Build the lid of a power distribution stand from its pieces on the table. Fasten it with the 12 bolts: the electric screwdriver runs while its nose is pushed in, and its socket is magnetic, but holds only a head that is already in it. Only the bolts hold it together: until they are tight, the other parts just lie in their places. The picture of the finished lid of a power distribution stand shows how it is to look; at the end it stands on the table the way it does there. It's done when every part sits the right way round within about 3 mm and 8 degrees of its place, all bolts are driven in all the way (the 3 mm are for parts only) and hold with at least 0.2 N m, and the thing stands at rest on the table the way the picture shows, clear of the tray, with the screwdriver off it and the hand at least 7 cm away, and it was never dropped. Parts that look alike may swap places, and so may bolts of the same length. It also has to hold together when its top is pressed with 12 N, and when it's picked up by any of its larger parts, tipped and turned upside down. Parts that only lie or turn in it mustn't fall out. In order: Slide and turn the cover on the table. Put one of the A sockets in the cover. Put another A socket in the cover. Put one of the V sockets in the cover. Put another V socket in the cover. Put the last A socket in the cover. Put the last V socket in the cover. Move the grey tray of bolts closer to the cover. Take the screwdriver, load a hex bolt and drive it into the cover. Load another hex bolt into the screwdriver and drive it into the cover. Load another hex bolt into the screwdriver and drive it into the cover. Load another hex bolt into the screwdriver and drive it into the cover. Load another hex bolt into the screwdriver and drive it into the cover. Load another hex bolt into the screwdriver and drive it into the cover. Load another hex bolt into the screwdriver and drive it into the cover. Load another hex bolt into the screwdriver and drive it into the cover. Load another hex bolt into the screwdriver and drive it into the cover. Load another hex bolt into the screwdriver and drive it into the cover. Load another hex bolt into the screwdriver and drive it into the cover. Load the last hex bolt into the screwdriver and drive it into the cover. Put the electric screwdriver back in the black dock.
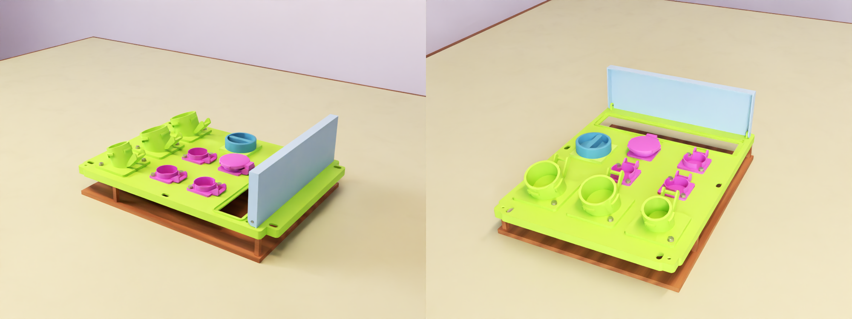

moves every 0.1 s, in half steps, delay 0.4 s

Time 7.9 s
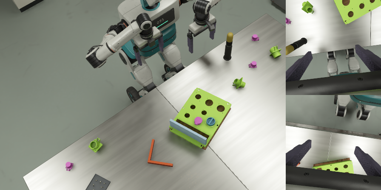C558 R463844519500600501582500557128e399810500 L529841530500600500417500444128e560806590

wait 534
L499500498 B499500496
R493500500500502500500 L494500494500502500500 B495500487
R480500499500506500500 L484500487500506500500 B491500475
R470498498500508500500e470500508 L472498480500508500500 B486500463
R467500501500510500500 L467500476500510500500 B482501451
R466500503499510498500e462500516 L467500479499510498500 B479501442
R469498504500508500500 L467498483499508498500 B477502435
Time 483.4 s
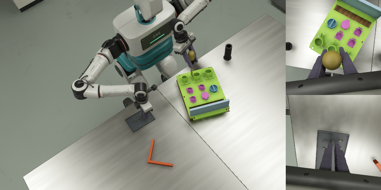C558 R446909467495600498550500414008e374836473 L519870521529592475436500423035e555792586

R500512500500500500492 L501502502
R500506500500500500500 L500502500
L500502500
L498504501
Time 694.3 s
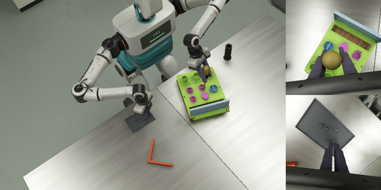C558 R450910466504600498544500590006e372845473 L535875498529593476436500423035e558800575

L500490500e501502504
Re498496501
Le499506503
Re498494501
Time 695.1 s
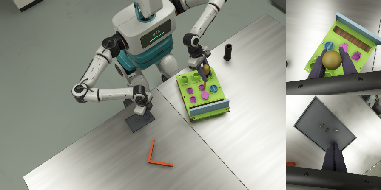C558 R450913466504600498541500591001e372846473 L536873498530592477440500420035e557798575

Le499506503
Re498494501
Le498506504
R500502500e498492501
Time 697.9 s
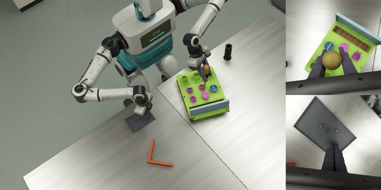C558 R450913466504600498541500591002e372844473 L536873498530592477440500420035e557797575

L500500500500502500500
L500502500
L500504500500504500500
L499504498500508500500
L499500498
L500496500
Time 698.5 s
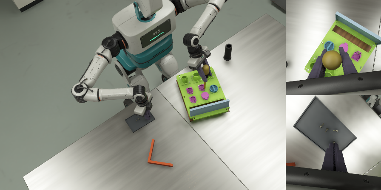C558 R450913466504600498541500591002e372845473 L536873499530592477439500421035e557797575

L500496500499498498500
L500494500499496498500
L500494500500494500500
L503494501500494500500
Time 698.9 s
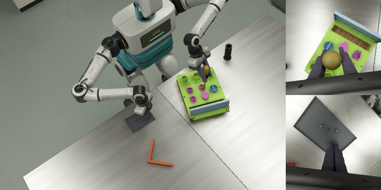C558 R450913466504600498541500591002e372845473 L535874498529593476436500423035e558798575

L501496502499494498500
L501498502499494498500
L498496501
hold
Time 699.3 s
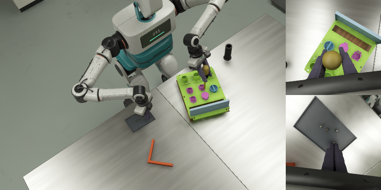C558 R450913466504600498541500591002e372845473 L535874498530593477439500421035e558798575

hold
hold
hold
hold
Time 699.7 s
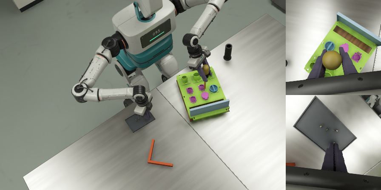C558 R450913466504600498541500591002e372845473 L536873499531592477441500419035e557797574

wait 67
R501496502502502499500 L499492498501500502500
R502478503502506499500 L497474499
R508462504504514495500 L488460496496504505500
R521464510512532492500 L462460490487512516500
R533472514521550488500 L437466482479520526500
R544480519527564487500 L415470473472526533500e531516532
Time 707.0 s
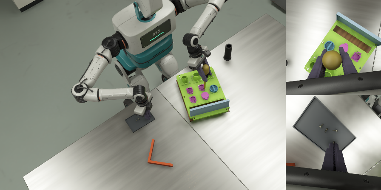C558 R450912466505600499543499590002e372845473 L535872499530593478441500419035e557797574

R549486523533574488500 L403470471466530535500
R553486525539576491500 L412470472466528532500
R553484525543576493500 L431476476472522526500
R552484523544574497500e509500496 L453496483482512517500
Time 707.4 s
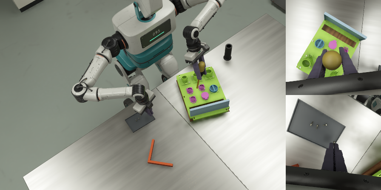C558 R456905468512599508566486574002e372843473 L525864495514592464434482427035e560797579

R552482523546572501500 L472510487491504508500
R553484522550570503500 L488510493
R551484519552568506500
R551480519554564509500
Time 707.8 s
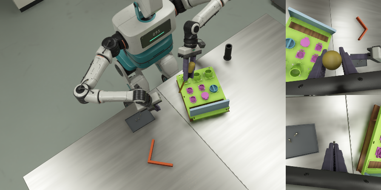C558 R467902474527593525593468518002e375845472 L508859490487582444430452447035e566803584

R549482520555560511500
R541484518552552513500
R533484514541540511500e509500496
R525480512524522508500 L498498501
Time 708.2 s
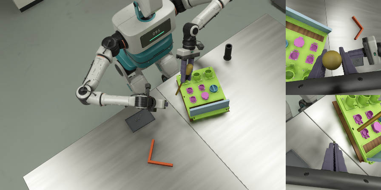C558 R479898478541581541588477458002e377846470 L505861489484580443430450449035e567804582

R517478511509508503500
R509488506503502501500
hold
R497498499
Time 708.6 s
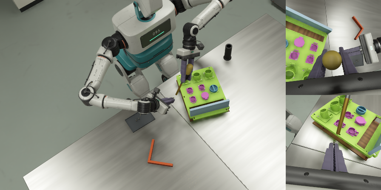C558 R487894482551569551568505427002e381848469 L506861489485580443430450449035e567804582

R497498499
hold
hold
hold
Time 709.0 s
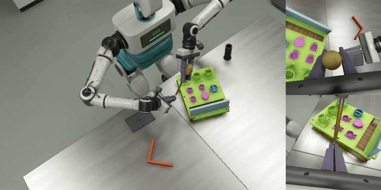C558 R489892483551568552566507425002e382847469 L505861489485580443430450449035e567804582

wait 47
R503496501498500501500
R506492501495500503500
R507490500495500503500
R506490501
R504492502
R502494503
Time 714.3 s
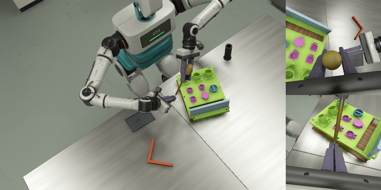C558 R489892483551569552566507425002e382847469 L505861489485580443430450449035e567804582

R502496503503494501500
R502496503508484504500
R503496501512478507500
R503496501512476507500
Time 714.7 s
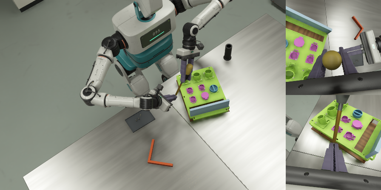C558 R490890483550571550566507425002e384846468 L505861489485580443430450449035e567804582

L498502501501502502500
R502496503498506497500
R501494502494514494500
R501494502497508495500
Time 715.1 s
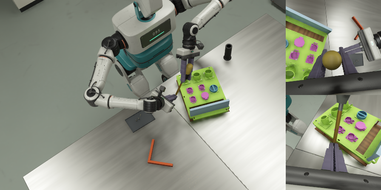C558 R490890483542570558573512433002e390846466 L506860489485580442430450449035e567804583

L499502498
hold
hold
hold
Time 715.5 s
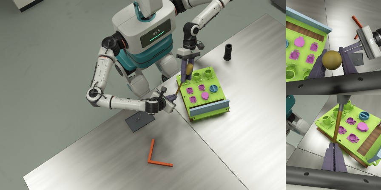C558 R490889483541570559574512434002e390846466 L506861489484581443430450449035e567804583

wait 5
L499502498501498502500
L500502500506486506500
L501502502513474508500
L499504503514468510500
L499504503514466510500e477478487
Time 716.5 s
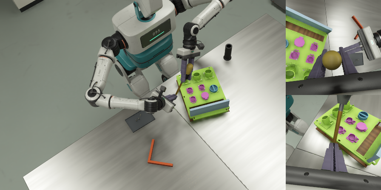C558 R490889483542570558573511433002e390846466 L506861489484581443430450449035e567804583

L502504503515466512500
L502502503515466512500
L502504503515466512500
L501504504514470510500
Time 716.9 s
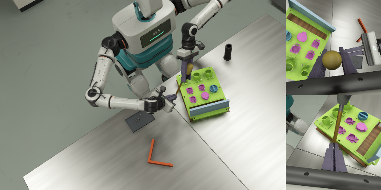C558 R490889483542570558573511433002e390846466 L506861489489584447442452435035e564802580

L499504503507480507500
hold
hold
L499500498500500500500
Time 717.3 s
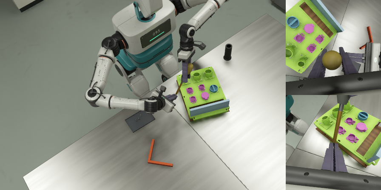C558 R490889483542570558573511433002e390846466 L507861490494589455461456419035e560798577

hold
hold
hold
hold
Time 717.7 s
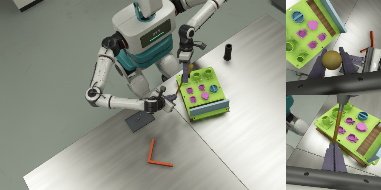C558 R490889483542570558573511433001e390846466 L507862491495591458473459413035e559798576

hold
hold
hold
L499500498501498502500
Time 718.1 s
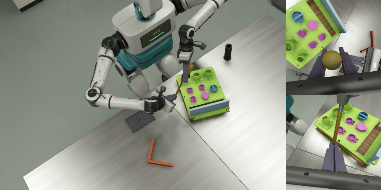C558 R490889483542570558573511433001e390846466 L507862491495591459473459413035e559798576

L498502501505488504500
L498502504510476508500
L498502504514470510500
L499502503514472510500
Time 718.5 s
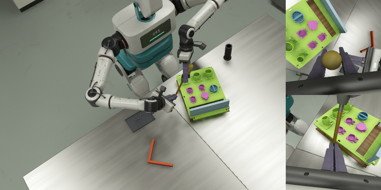C558 R490889483542570558573511433002e390846466 L507862491495591459473459413035e559798576

L498500501507482507500
hold
L497500499
hold
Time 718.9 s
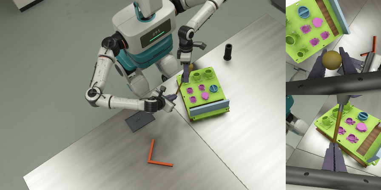C558 R490889483542570558573511433001e390846466 L507862491497593463485463408035e557797574

L497500499
hold
hold
hold
hold
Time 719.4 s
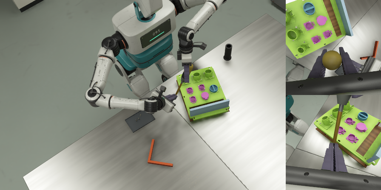C558 R490889483542570558573511433002e390846466 L507862492497595468497468405035e555797573

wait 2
L497500499497504499500e498496504
L498500497492516496500
L498498494487528492500
L499498496484532491500
L498498497484532491500
L497498495486532490500
L497498495486532490500
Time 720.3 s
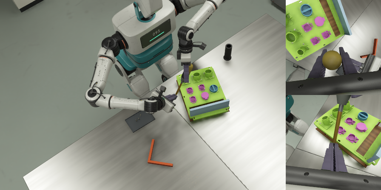C558 R490889483542570558573511433002e390847466 L507862491497593464488464407035e556796574

L497498495484532491500
L498498497484532491500e517508518
L495498496486532490500
L495498496486530490500
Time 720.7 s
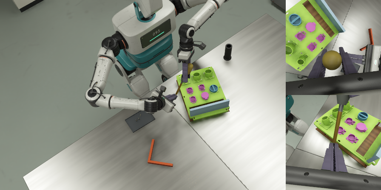C558 R490889483542570558573511433002e390847466 L507861490494589455464456418035e560798577

L495498496484530491500
L496496498484532491500
L495496496486532490500
L495498496486532490500
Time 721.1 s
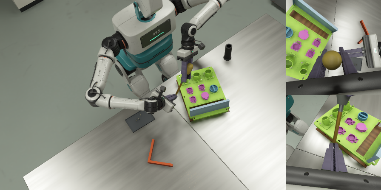C558 R490889483542570558573511433002e390846466 L506861490490585448444452433035e564800581

L494498499484532491500
L496498501487528492500
hold
L497500499499504498500
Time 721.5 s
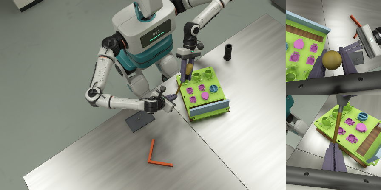C558 R490889483542570558573511433001e390847466 L505860489482579441425451457035e568805583

hold
hold
hold
hold
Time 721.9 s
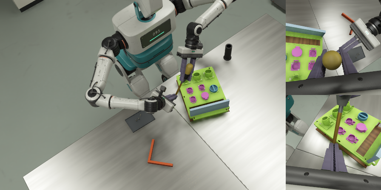C558 R490889484542570558573511433002e390847466 L505860489476575439417452473035e571809586

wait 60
R500500500500502500515
R500500500500502500512
L500498500
L500498500
hold
hold
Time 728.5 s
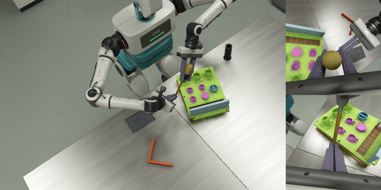C558 R490889484542570558573512433002e390847466 L504860489476575439417452473035e571809586

R494496494 L504492502500498500500
R487486484500498500500 L507484507503496498500
R471488478494496502500 L511486512511490495500
R448502480488490503500 L511496517521482488500
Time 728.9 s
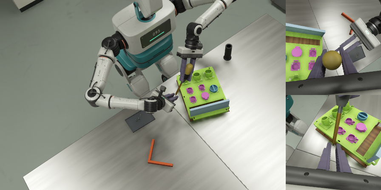C558 R490889484543570558573511432014e390846466 L504860489476576439417452473035e571809585

R427518481481484503500e460486512 L512508521527472482500e450444468
R413528478474480505500 L512514526530464477500
R402534476473476506500 L512516528533462473500
R400534476474476508500 L511518527529462471500
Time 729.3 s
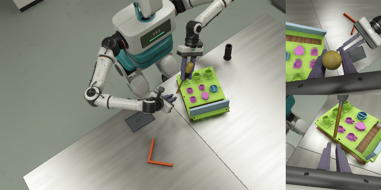C558 R487887481542571557574511433014e388846467 L506859490480578441417455468035e570807586

R397534475475474509500 L508520523523466473500
R398532477474474512500 L506522520516474480500
R406532478477476513500 L504528514508484487500
R420528481482478509500 L502532506504492495500
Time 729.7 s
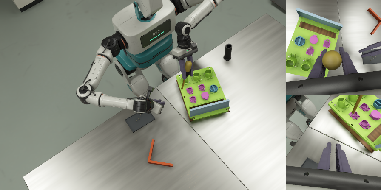C558 R469893476532581549582502443014e377843470 L509861495507591459423479440035e557795576

R442528486488484508497 L501526502502498499500
R471530493493492504500 L500512500
R490526499
hold
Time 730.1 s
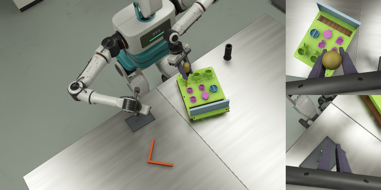C558 R447900471517591537591499459014e366843476 L510867500528592474435499424035e544790568

hold
hold
hold
hold
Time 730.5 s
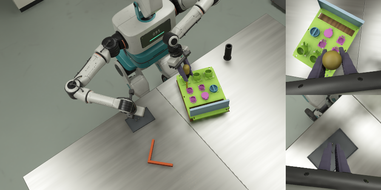C558 R439906469512594533594500467011e363844479 L510871500529592475436500423035e544792566

hold
hold
hold
hold
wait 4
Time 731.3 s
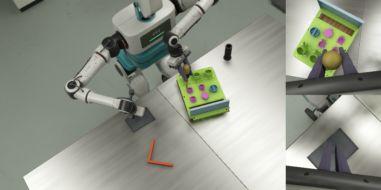C558 R439906469512594533594500467011e363844479 L510871500529592475436500423035e544792566

hold
hold
hold
hold
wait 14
